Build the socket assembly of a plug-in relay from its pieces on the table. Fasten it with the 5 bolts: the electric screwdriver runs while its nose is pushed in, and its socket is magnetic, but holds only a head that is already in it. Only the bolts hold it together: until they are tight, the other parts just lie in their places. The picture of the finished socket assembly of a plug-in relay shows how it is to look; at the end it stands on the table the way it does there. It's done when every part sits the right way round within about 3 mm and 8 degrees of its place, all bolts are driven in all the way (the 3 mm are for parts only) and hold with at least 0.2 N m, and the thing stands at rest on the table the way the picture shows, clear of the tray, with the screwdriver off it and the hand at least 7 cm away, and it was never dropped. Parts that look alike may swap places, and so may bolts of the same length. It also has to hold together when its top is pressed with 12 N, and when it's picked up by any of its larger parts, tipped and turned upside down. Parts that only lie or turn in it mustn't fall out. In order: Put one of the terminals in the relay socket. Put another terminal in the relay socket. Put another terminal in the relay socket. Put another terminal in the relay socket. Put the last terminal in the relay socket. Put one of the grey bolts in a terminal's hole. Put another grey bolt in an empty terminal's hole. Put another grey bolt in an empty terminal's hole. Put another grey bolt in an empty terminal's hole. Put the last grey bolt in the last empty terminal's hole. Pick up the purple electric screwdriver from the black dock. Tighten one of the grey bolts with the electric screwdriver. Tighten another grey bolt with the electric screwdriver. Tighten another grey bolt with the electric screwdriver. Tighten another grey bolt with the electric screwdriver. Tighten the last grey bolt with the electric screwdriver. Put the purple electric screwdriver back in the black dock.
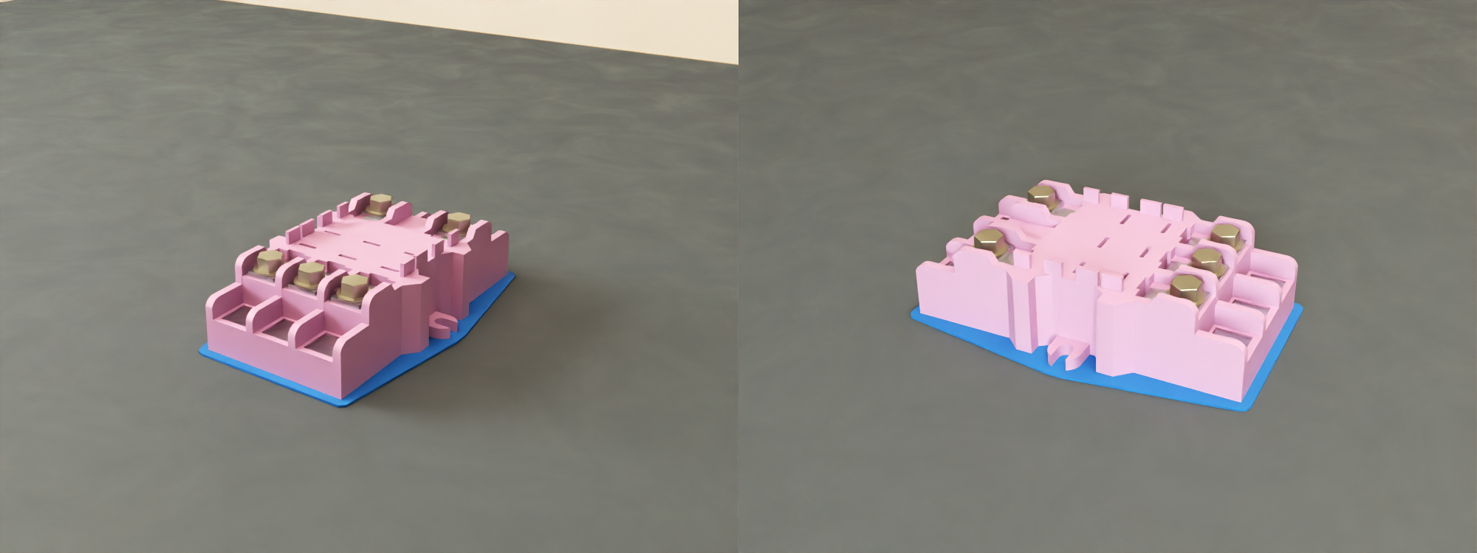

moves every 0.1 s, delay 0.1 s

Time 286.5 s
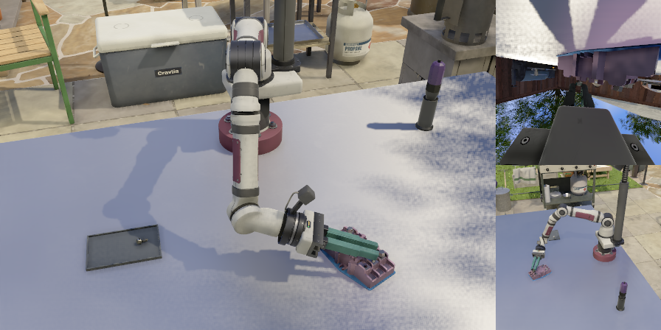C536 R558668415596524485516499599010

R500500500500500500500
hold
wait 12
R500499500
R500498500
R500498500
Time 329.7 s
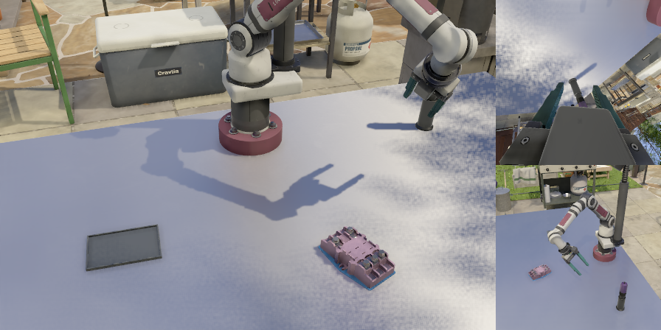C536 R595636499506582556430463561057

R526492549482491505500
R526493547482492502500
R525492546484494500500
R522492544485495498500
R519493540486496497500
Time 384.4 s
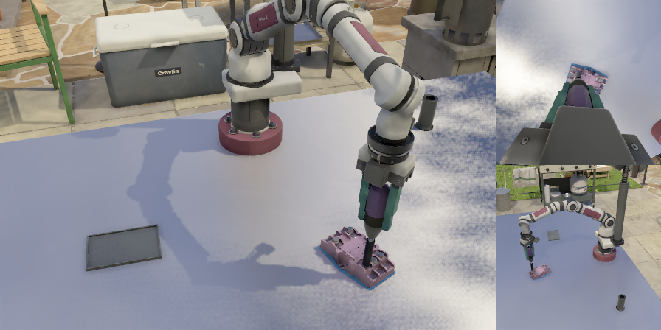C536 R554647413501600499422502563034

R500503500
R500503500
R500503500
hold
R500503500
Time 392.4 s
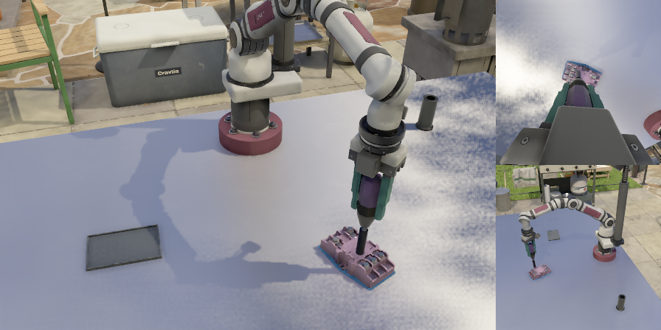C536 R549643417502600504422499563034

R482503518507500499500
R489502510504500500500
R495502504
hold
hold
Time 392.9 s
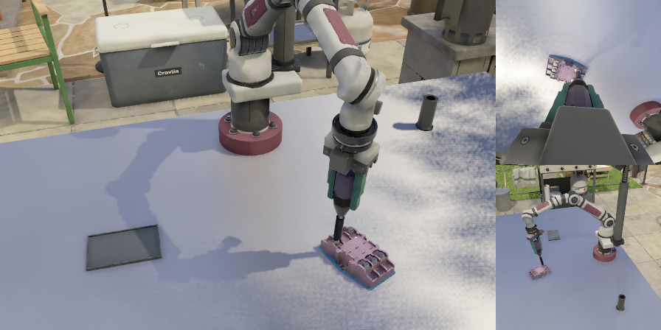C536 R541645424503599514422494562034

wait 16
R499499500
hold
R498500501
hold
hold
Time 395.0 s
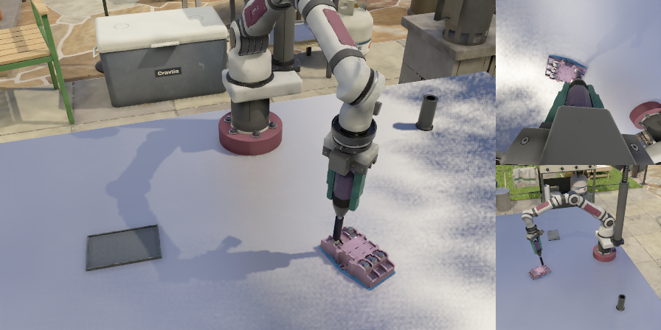C536 R541645424503599514422494562034

hold
hold
hold
hold
hold
hold
hold
hold
hold
hold
hold
R501499500
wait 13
R500500500
R500502500
R500503500
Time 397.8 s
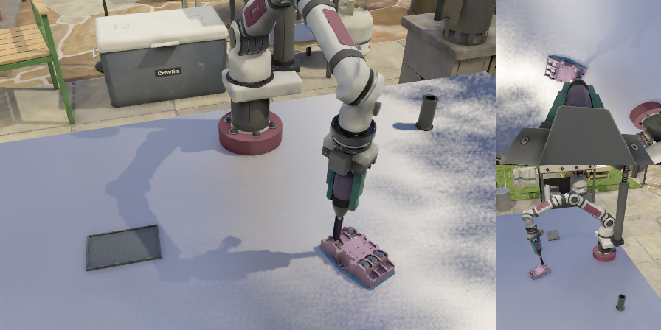C536 R541645424503599514422494562034

R500503500
R500502501
R500503501
R500503501
R500503500
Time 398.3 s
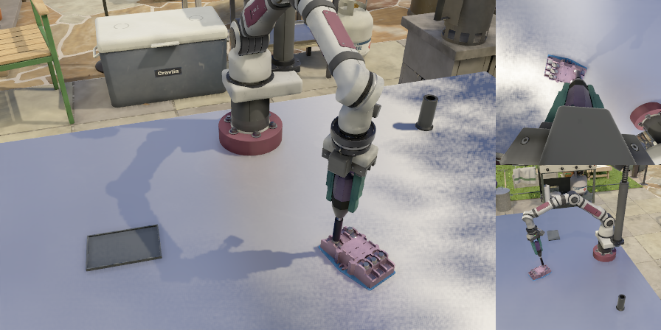C536 R541646424503599513422494562034

R500503500
R500503501
R500502502499500500500
R500499503497500500500
R501499504496500501500
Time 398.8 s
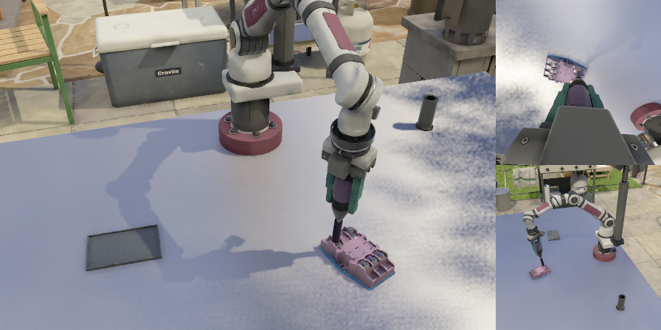C536 R541647425503599513422494562034

R501499504496500501500
R501500505496500500500
R500500505495500500500
R501500505495500500500
R501500505496500500500
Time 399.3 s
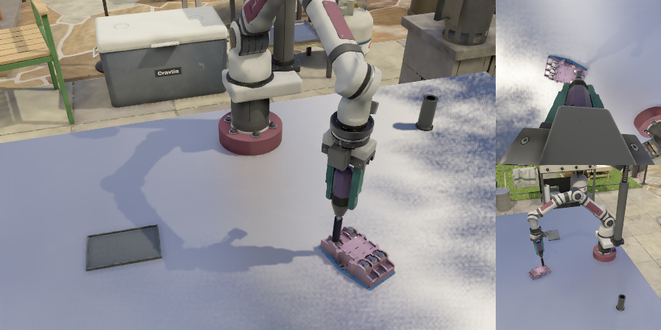C536 R541647427502600505422499562034

R501501504497500500500
R500501502498500500500
hold
R500502500
hold
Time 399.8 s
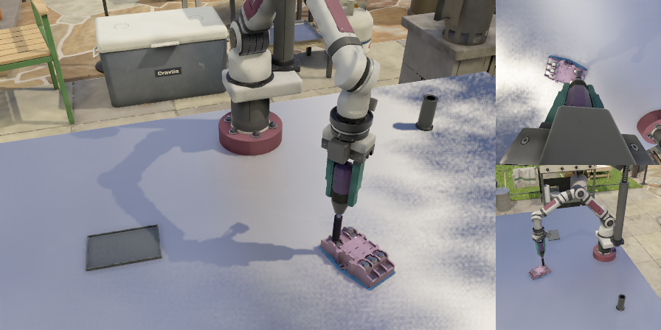C536 R541647429502600500422502562034

hold
R500502500
hold
R500503500
hold
R500503500
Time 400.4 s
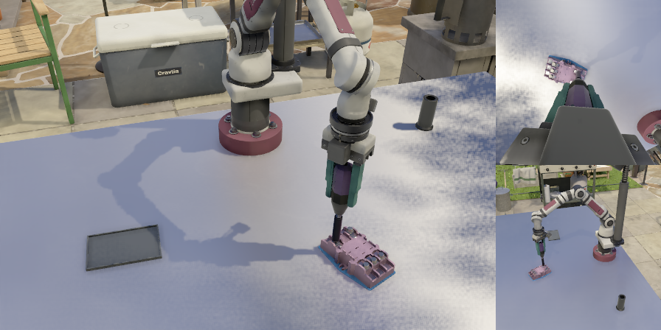C536 R541648429502600500422501562034

R500503500
R500504500
hold
hold
R500504500
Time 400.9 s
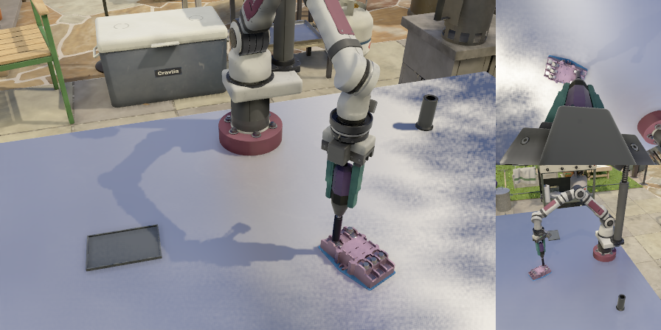C536 R542648429502600500422501562034

hold
R500504500
R500504500
hold
R500504500
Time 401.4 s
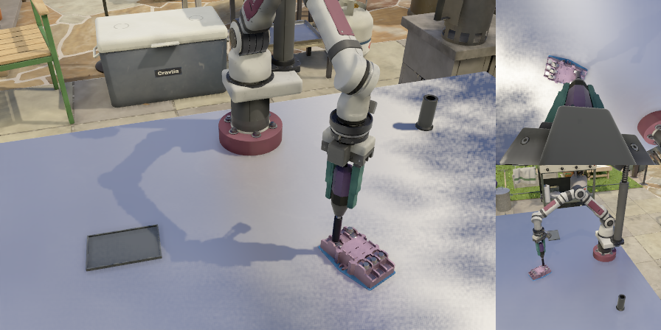C536 R541648429502600500422501562034

R500504500
R500505500
hold
hold
R500505500
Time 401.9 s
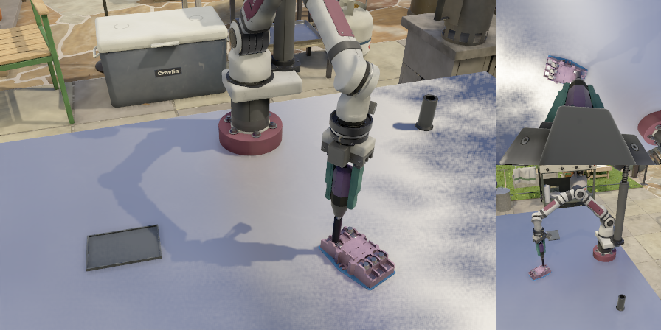C536 R541649429502600500422501562034

hold
hold
hold
hold
hold
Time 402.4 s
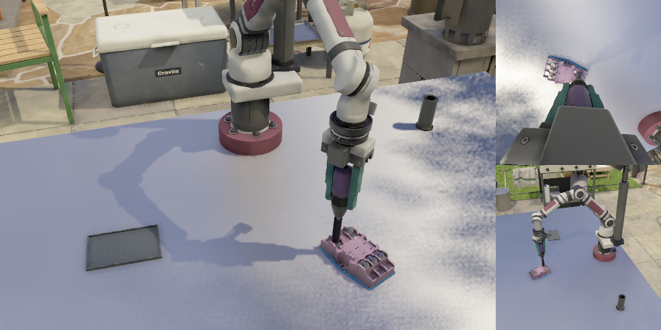C536 R541649429502600500422501562034

hold
hold
hold
hold
hold
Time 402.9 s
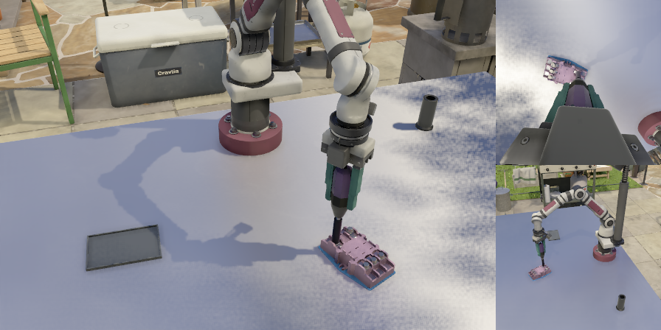C536 R541649429502600500422501562034

hold
hold
hold
hold
hold
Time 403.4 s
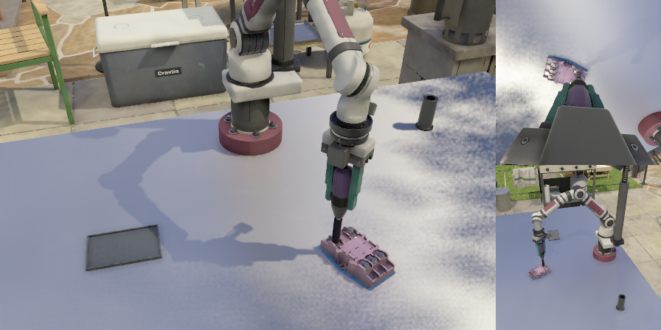C536 R541649429502600500422501562034

hold
hold
hold
hold
hold
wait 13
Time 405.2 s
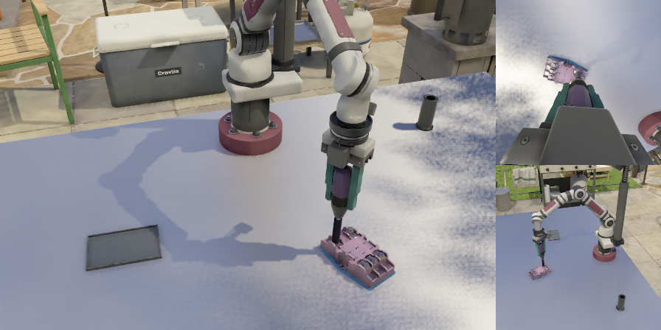C536 R541649429502600500422501562034

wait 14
R500502500
R500499500
R500495500
R499490500
R499486500
R500486499
R502490500
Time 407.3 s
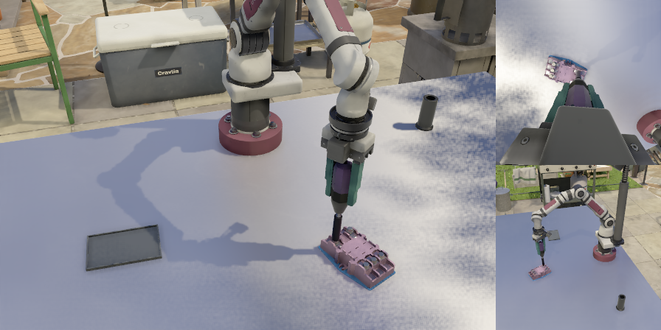C536 R541646429502600500422502562034

R506493505499500499500
R510494510
R514496515498500498500
R515499516498500498500
R512502513498500498500
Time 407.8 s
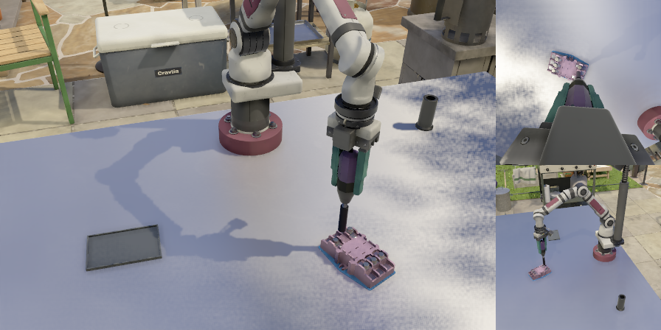C536 R546643433504600497422505562034

R508502508
R504501504
R502501502
hold
hold
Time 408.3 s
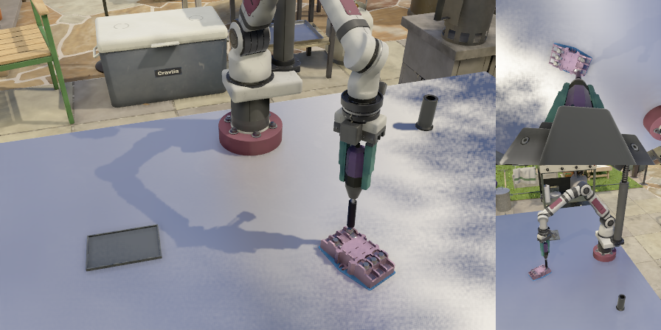C536 R549644436505600496422507562034

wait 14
R500500500
R500501500
R500503500
R500503500
R500502500
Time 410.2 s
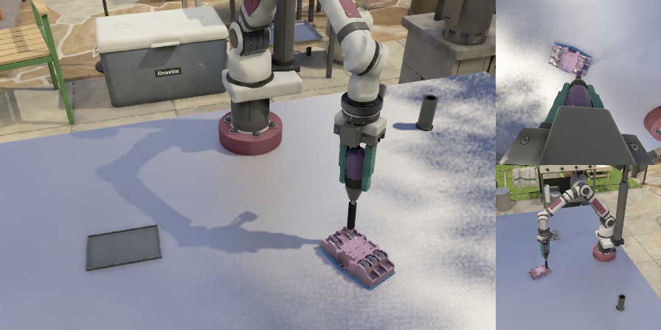C536 R549645436505600496422507562034

R500502499
R500502500
R500503500
R500504500
hold
